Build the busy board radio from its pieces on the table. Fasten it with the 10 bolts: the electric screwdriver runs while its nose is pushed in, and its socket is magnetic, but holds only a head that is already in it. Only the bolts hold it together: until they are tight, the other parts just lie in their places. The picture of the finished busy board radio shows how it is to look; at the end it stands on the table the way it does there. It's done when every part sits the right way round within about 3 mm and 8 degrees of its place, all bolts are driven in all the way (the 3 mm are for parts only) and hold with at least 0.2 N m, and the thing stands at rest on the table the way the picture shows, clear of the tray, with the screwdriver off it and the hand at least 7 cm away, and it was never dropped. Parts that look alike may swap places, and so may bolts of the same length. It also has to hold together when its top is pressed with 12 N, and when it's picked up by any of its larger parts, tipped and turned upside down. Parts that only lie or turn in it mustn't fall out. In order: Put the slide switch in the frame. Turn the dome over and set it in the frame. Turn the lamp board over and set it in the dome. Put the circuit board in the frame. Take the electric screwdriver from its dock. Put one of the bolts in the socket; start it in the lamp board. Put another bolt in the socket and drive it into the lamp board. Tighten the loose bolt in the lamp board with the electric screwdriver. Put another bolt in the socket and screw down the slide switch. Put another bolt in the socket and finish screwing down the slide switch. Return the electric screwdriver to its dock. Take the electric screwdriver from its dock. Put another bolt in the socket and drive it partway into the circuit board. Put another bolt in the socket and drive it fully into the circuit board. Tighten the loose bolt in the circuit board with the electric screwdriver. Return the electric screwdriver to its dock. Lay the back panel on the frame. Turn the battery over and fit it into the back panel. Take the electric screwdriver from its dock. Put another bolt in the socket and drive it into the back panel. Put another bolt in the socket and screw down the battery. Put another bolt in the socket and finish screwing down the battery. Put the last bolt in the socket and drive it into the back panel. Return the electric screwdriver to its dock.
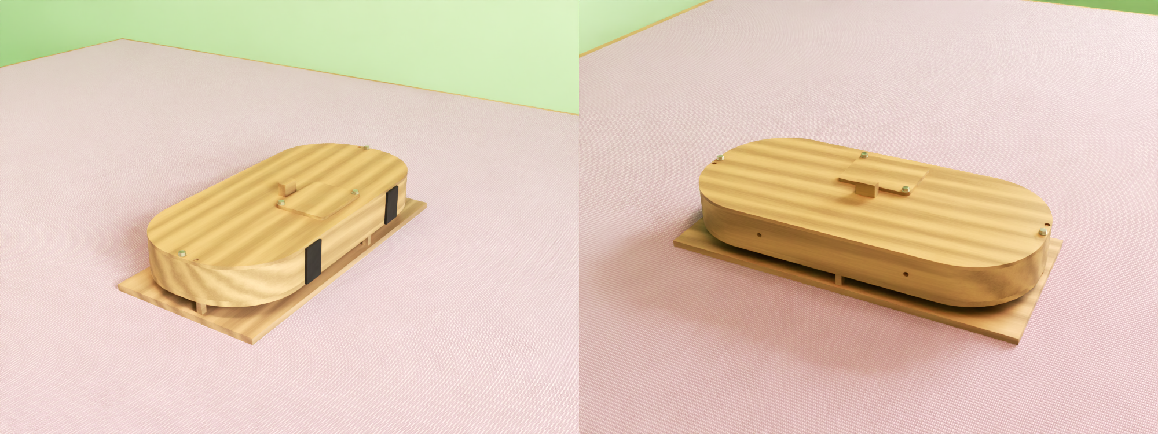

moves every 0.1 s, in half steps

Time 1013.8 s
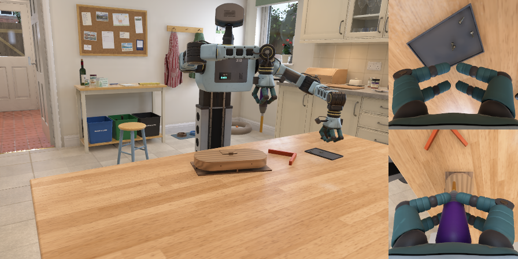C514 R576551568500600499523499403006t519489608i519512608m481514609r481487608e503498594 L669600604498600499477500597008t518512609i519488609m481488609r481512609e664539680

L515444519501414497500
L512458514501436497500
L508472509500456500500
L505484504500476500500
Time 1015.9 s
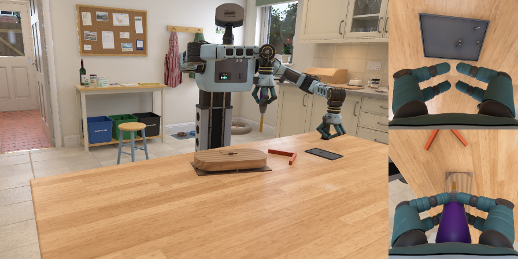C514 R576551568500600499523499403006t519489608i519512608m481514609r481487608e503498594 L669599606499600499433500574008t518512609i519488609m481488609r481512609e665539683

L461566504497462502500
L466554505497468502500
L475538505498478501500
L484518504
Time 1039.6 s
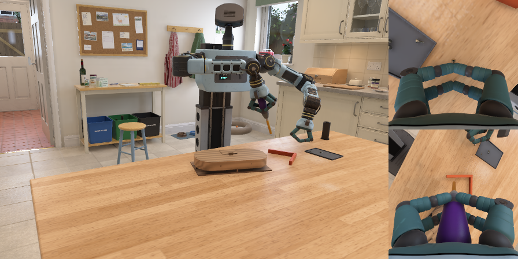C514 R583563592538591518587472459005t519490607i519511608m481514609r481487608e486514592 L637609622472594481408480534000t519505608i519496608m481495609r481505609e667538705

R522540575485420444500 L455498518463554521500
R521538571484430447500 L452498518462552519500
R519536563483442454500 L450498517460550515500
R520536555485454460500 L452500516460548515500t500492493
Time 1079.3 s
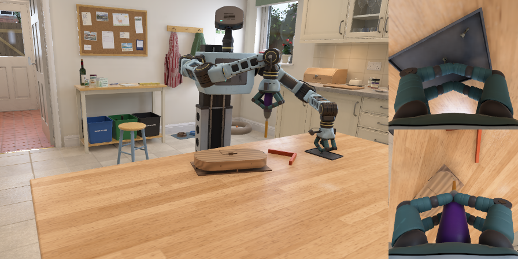C514 R578555562499600501585501448001t519491606i519509606m481514608r481487608e515522596 L664615604505600500481500598000t519505607i519495608m481495608r481505608e660550680

hold
hold
hold
hold
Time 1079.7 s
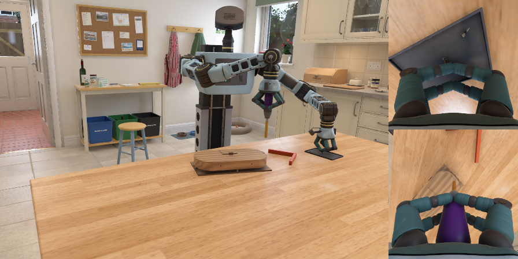C514 R578555561499600501585501448001t519491606i519509606m481514608r481487608e515522596 L664614604505600500481500598000t519505608i519495608m481495608r481505608e660550680

hold
hold
hold
L497500504
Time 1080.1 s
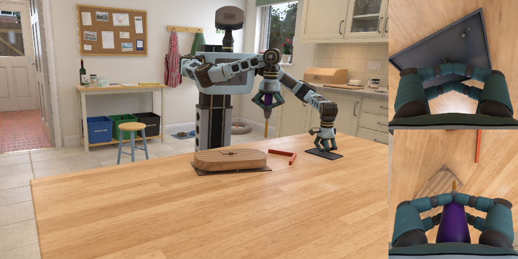C514 R578555561499600501585501448001t519491606i519509606m481514608r481487608e515522596 L664614604505600500481500598000t519505608i519495608m481495608r481505608e660550680

hold
L497502506
L498502508
L495502512
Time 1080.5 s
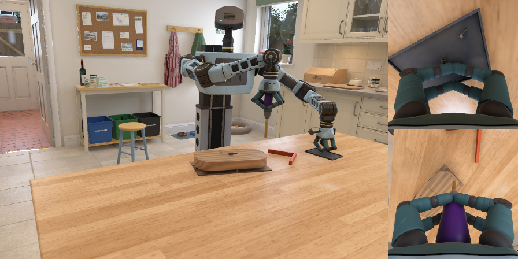C514 R578555561499600501585501448001t519491606i519509606m481514608r481487608e515522596 L664615604505600500481501598000t519505608i519495608m481495608r481505608e660550680

L495502512
L494502515
L494502515
L494502517
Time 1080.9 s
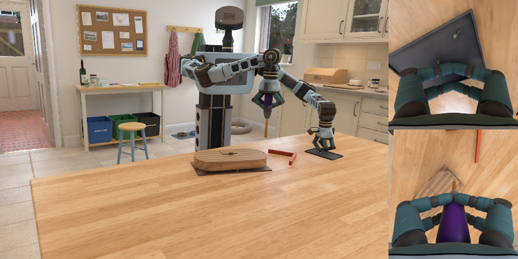C514 R578555561499600501585501448001t519491606i519509606m481514608r481487608e515522596 L664615607505600500481501598000t519505608i519495608m481495608r481505608e661550682

L495500516
L495500516
L497500515
L497500515
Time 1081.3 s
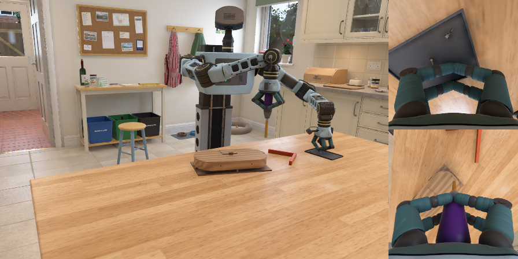C514 R578555561499600501585501448001t519491606i519509606m481514608r481487608e515522596 L663615609505600500481501598000t519505608i519495608m481495608r481505608e661549685

L496496514t500492494i500512490m500512489r500488489
L500486512t500498497i500506495m500506494r500494494
L498476508t500504500i500497499m500497499r500503499
L498472505t500507501i500493501m500493501r500507501
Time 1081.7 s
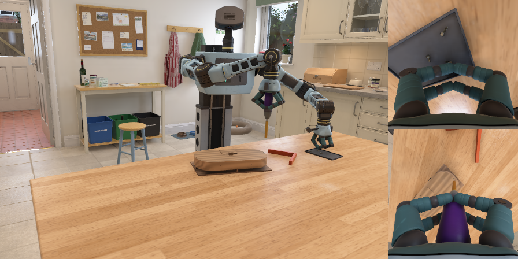C514 R578555561499600501585501448001t519491606i519509606m481514608r481487608e515522596 L663612611505600500481501598000t519507608i519494607m481494608r481507608e662549686

L497476504
hold
hold
hold
hold
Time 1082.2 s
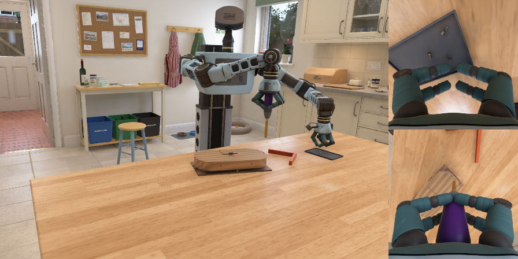C514 R578555561499600501585501448001t519491606i519509606m481514608r481487608e515522596 L663610611505600501481500598008t519512609i519488609m481488609r481512609e663548687

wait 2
L500492500500494500500
L504484500500488500500
L513466495498476501500
L525446491497464504500
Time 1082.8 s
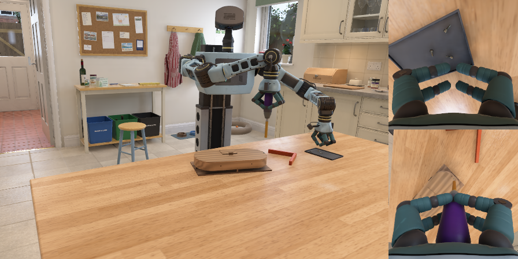C514 R578555561499600501585501448001t519491606i519509606m481514608r481487608e515522596 L664608610504600501475500597008t519512609i519488609m481488609r481512609e663547686

L533432486497454504500
L537430484498450505500
L531438485498454505500
L522452490497464504500
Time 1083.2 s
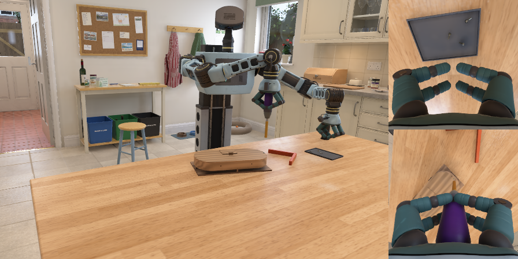C514 R578555561499600501585501448001t519491606i519509606m481514608r481487608e515522596 L670598608502600500452501588008t519512609i519488609m481488609r481512609e664545684

L513470495498478501500
hold
hold
L497498504500500500500
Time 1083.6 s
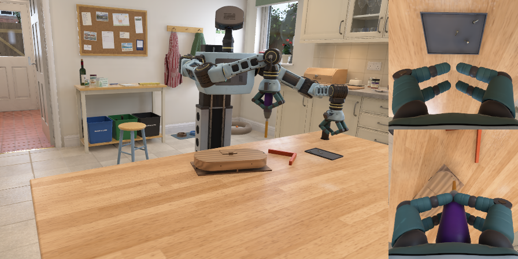C514 R578555561499600501585501448001t519491606i519509606m481514608r481487608e515522596 L672593607500600499441500581008t519512609i519488609m481488609r481512609e664544683

hold
hold
L498498501
hold
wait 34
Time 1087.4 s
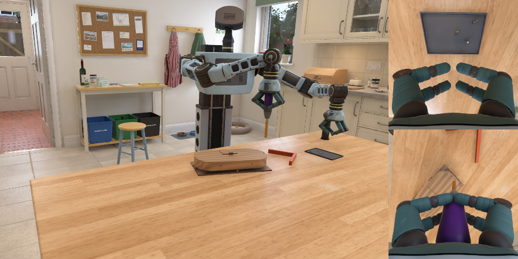C514 R578555561499600501585501448001t519491606i519509606m481514608r481487608e515522596 L672593607500600499441500581008t519512609i519488609m481488609r481512609e664544683

L495504498500506500500
L490514494500514500500
L481534487500528500500
L472554483499542503500
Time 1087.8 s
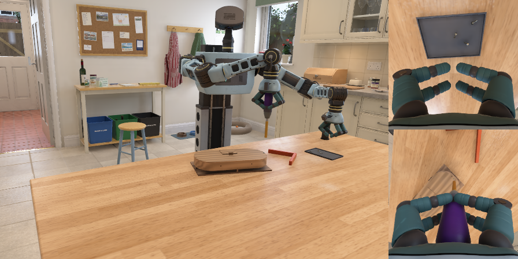C514 R578555561499600501585501448001t519491606i519509606m481514608r481487608e515522596 L671597605500600500450500587008t519512609i519488609m481488609r481512609e663545682

L465566478499552503500
L461568476497556504500
L466554480497548502500
L476540486498536501500
